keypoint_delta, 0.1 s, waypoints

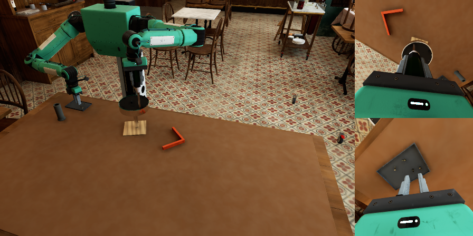R -654 815 1305, -1 100 0, 74 1 -67, 24. L -199 532 1035, 0 100 0, -98 0 -20, 33. Base. Camera 864, 0 59 81, 100 0 0

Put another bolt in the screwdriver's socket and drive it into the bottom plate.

R500500500502499496495499503 L499499499532501508469501495 B500499500
